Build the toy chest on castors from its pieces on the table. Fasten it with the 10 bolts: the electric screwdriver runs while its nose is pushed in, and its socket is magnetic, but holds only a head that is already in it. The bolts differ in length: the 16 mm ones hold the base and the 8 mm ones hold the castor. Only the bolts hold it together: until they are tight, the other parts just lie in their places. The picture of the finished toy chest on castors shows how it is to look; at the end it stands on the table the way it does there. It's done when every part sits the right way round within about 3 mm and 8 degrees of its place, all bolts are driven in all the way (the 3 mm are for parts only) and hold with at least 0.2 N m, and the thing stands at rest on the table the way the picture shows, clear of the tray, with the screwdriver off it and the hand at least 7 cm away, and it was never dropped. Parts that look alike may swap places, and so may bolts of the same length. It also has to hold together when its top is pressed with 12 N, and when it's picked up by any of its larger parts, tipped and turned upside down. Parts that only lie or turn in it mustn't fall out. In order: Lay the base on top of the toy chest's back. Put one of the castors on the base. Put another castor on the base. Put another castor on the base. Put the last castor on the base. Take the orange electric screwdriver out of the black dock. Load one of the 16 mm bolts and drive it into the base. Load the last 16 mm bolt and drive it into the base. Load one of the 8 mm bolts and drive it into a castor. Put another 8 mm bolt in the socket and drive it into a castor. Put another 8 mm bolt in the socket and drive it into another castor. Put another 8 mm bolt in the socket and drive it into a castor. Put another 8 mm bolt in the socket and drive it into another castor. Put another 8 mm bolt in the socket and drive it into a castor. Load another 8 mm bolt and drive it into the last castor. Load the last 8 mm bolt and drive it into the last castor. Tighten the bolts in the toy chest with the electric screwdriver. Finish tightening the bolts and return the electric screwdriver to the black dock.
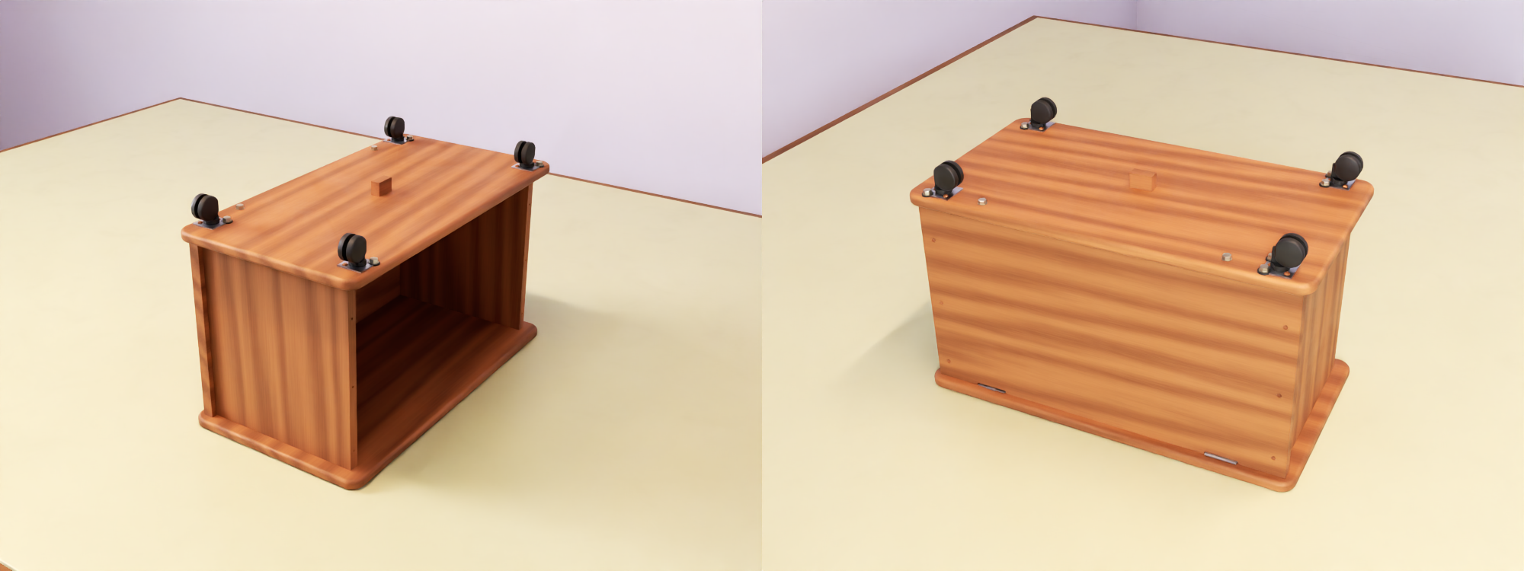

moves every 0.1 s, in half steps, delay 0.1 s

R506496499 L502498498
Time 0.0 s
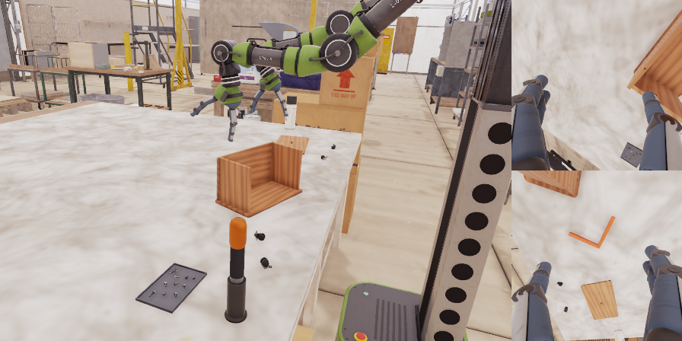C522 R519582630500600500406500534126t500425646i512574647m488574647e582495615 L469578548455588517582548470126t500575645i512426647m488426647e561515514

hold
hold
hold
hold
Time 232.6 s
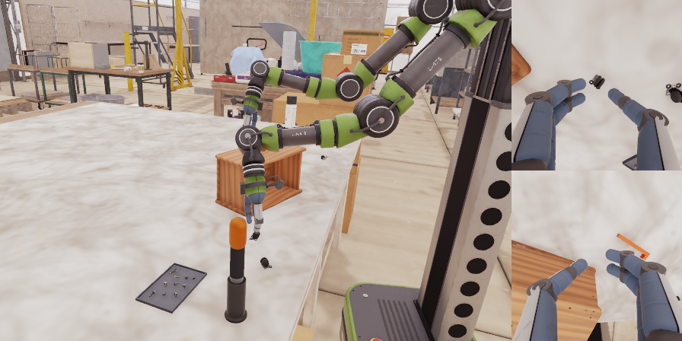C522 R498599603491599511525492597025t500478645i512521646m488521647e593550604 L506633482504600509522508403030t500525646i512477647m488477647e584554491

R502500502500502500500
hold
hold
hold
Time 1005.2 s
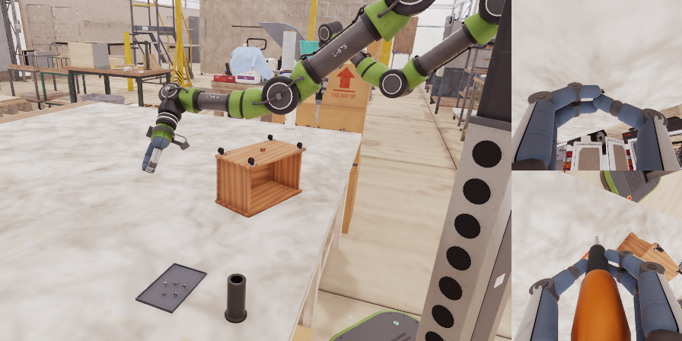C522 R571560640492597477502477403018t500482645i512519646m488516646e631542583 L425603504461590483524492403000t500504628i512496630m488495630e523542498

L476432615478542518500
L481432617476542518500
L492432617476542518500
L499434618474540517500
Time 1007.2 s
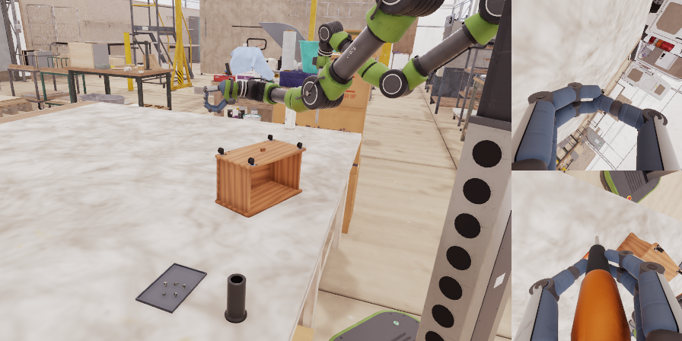C522 R571560640492597476502477403018t500482645i512519646m488516646e631542582 L457573604413550504451418470000t500504628i512496630m488495630e555546532

L618532574466536516500
L618536564466536516500
L622542554466536518500
L623544550468536518500
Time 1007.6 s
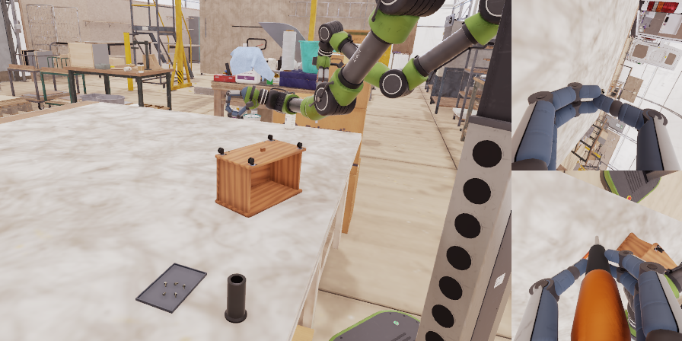C522 R572560640492597476502476403018t500482645i512519646m488516646e631542583 L477578617411543513456410497000t500504628i512496630m488495630e565550531

L624548544468536518500
L623552538466534518500
L623552530466534518500
L624554522466534520500
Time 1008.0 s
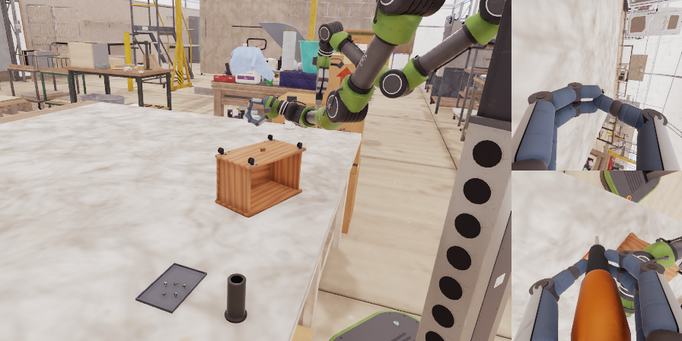C522 R572560640492597476502477403018t500482645i512519646m488516646e631542583 L498587625410537524469408523000t500504628i512496630m488495630e574555528

L626560512468534520500
L626568504468534520500
L622572493468534520500
R500496498 L617574484468532520500
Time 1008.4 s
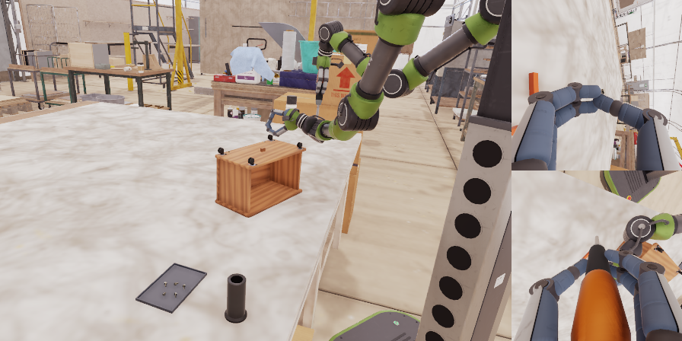C522 R572560640492597476502476403018t500482645i512519646m488516646e631542583 L520598627412532535487412546000t500504628i512496630m488495630e581560522

L613574475468532520500
L609574472468532518500
L601572471470530519500
L593568471472528517500
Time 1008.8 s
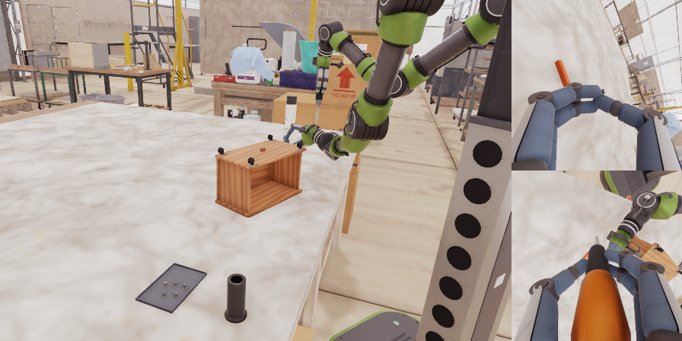C522 R572560640492597476502476403018t500482645i512519646m488516646e631542583 L539611624416529545507422563000t500504628i512496630m488495630e586564513

L572554475477522514500
L551540479484516509500
L529518487491510504500
hold
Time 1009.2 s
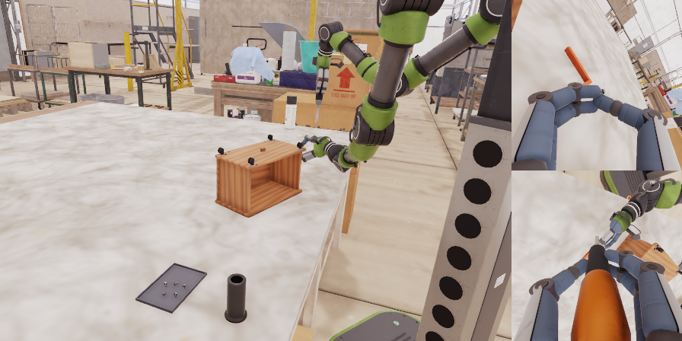C522 R572560640492597476502476403018t500482645i512519646m488516646e631542583 L551620620419528552521432570000t500504628i512496630m488495630e589566508

L505500497
hold
hold
hold
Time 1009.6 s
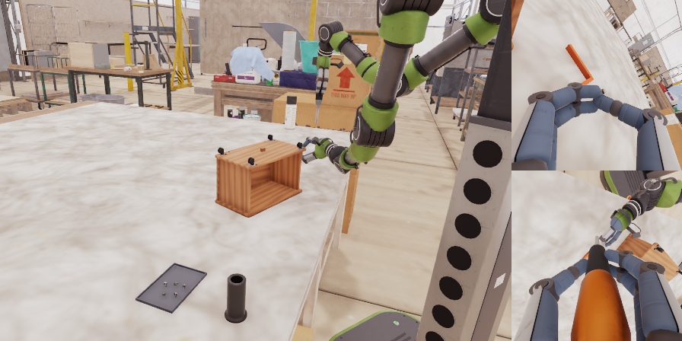C522 R571560640492597476502476403018t500482645i512519646m488516646e631542583 L552621619420529553522433571000t500504628i512496630m488495630e589567506

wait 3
R500498498
R491504494
R480514488
R458530474
R440546462
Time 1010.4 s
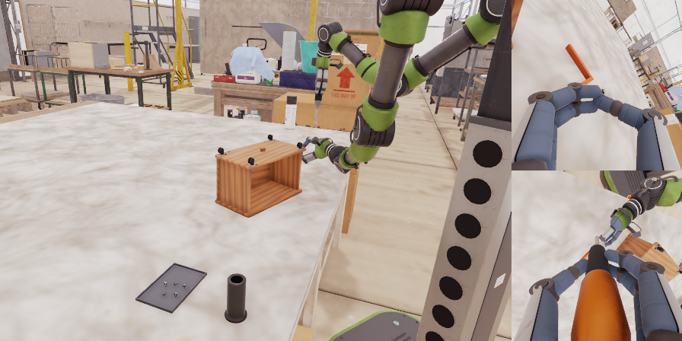C522 R570561640492597476502476403018t500482645i512519646m488516646e631542582 L552621620420529553522433571000t500504628i512496630m488495630e589567507

R422556450
R419560446
R434558453
R458552463
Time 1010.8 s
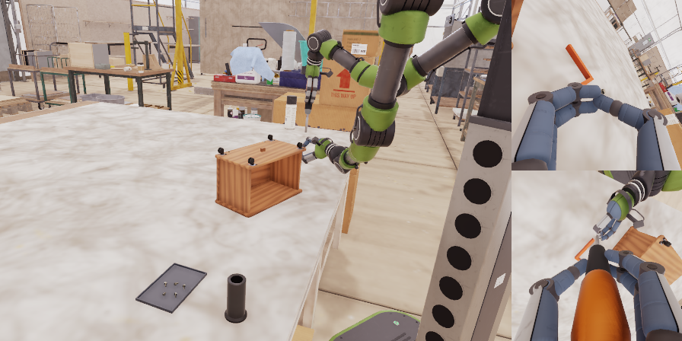C522 R558570633492597476502476403018t500482645i512519646m488516646e626542578 L552621619420529553522433571000t500504628i512496630m488495630e589567507

R482538478
R496524487
R501510494
hold
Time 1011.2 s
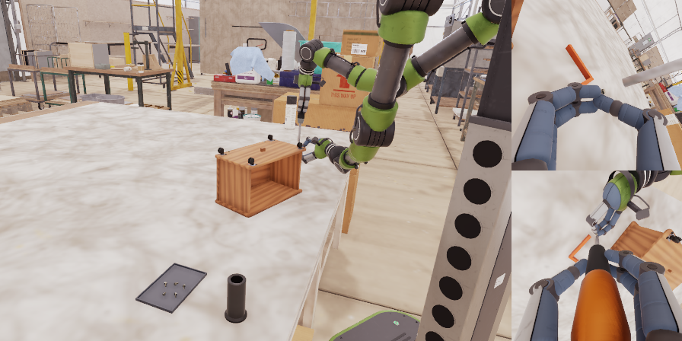C522 R553578628492597476502476403018t500482645i512519646m488516646e625542575 L552621619420529553522433571000t500504628i512496630m488495630e589567507

hold
hold
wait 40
R503500496500502500500
R503506493502504498500
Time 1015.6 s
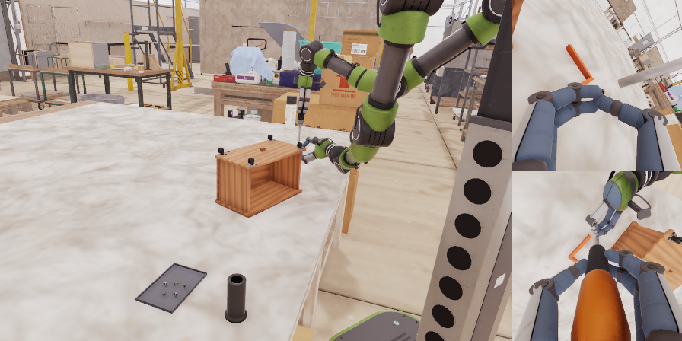C522 R553579628492597476502476403018t500482645i512519646m488516646e625543575 L552621619420529553522433571000t500504628i512496630m488495630e589567507

R504510491503508496500
R502512490503508496500
R502512490503508496500
R502510492
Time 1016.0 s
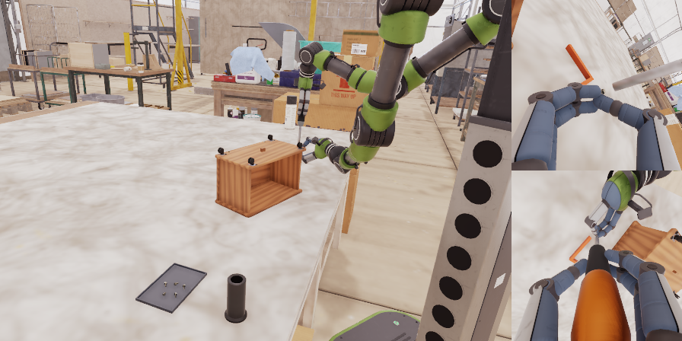C522 R553581627492597478498478403018t500482645i512519646m488516646e625543574 L552621619420529553522433571000t500504628i512496630m488495630e589567507

R503508494 L500496498
R503506496
R503506496
R501504496
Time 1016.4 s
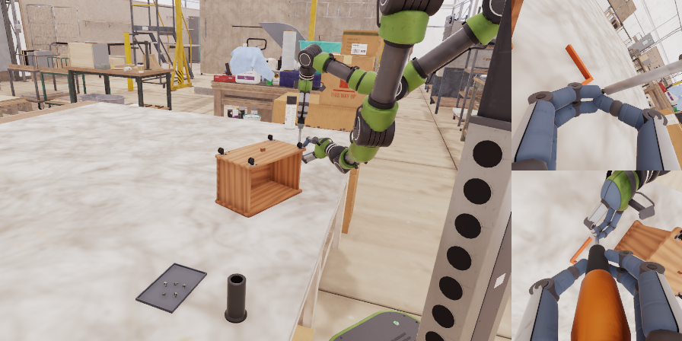C522 R553583627493597479496478402018t500482645i512519646m488516646e625544573 L552620619420529553522433571000t500504628i512496630m488495630e589567506

R501502496500496502500
R498500498501484504500
hold
R500496498500502500500m500484493
